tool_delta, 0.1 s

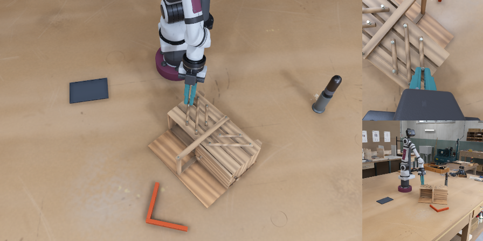R 15 940 609, -9 96 -26, -98 -3 22, 6. Camera 1090, -1 87 49, 100 1 0

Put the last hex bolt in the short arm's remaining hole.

R499500502500500500497
